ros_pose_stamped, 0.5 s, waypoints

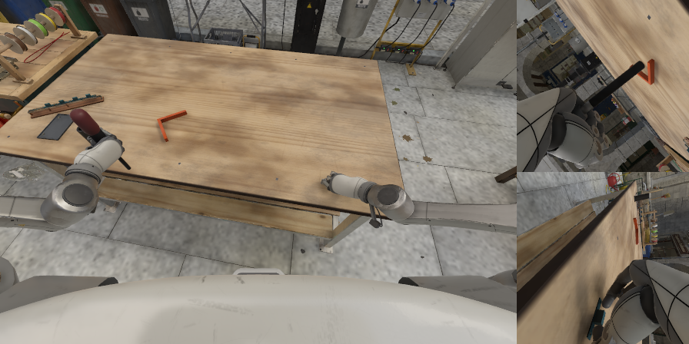R 497 -287 10, 65 -18 -74, 26 97 0, 15, tips 16 28 122, 18 73 124, 7 47 78, -11 43 69. L 513 458 240, 70 71 -7, -70 70 12, 0, tips 23 -68 113, 22 -45 68, 6 -43 69, -11 -41 63. Base. Head 0 58. Camera 123 1 683, 53 0 -85, 0 -100 0
right_pose: {position: {x: 0.4967, y: -0.2869, z: 0.0099}, orientation: {x: 0.122, y: 0.923, z: -0.050, w: 0.360}}
right_gripper: {position: 0.0155}
right_thumb: {thumb_x: 0.0160, thumb_y: 0.0281, thumb_z: 0.1218}
right_index: {index_x: 0.0176, index_y: 0.0726, index_z: 0.1236}
right_middle: {middle_x: 0.0067, middle_y: 0.0469, middle_z: 0.0778}
right_ring: {ring_x: -0.0106, ring_y: 0.0433, ring_z: 0.0695}
left_pose: {position: {x: 0.5132, y: 0.4582, z: 0.2397}, orientation: {x: -0.240, y: 0.690, z: 0.302, w: 0.613}}
left_gripper: {position: 0.0000}
left_thumb: {thumb_x: 0.0234, thumb_y: -0.0682, thumb_z: 0.1126}
left_index: {index_x: 0.0219, index_y: -0.0451, index_z: 0.0684}
left_middle: {middle_x: 0.0059, middle_y: -0.0434, middle_z: 0.0690}
left_ring: {ring_x: -0.0105, ring_y: -0.0406, ring_z: 0.0631}
base: {forward: 0.0000, left: 0.0000, turn_left: 0.000}
head: {pan: 0.000, tilt: 1.013}

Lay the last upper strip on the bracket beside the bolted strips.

right_pose: {position: {x: 0.4965, y: -0.2867, z: 0.0122}, orientation: {x: 0.122, y: 0.923, z: -0.050, w: 0.360}}
right_gripper: {position: 0.0150}
right_thumb: {thumb_x: 0.0156, thumb_y: 0.0287, thumb_z: 0.1219}
right_index: {index_x: 0.0175, index_y: 0.0726, index_z: 0.1236}
right_middle: {middle_x: 0.0066, middle_y: 0.0472, middle_z: 0.0799}
right_ring: {ring_x: -0.0106, ring_y: 0.0432, ring_z: 0.0710}
left_pose: {position: {x: 0.5129, y: 0.4582, z: 0.2402}, orientation: {x: -0.241, y: 0.692, z: 0.300, w: 0.611}}
left_thumb: {thumb_x: 0.0244, thumb_y: -0.0709, thumb_z: 0.1108}
left_index: {index_x: 0.0221, index_y: -0.0450, index_z: 0.0666}
left_middle: {middle_x: 0.0056, middle_y: -0.0503, middle_z: 0.0649}
left_ring: {ring_x: -0.0107, ring_y: -0.0446, ring_z: 0.0600}
base: {forward: 0.0000, left: -0.0001, turn_left: 0.000}
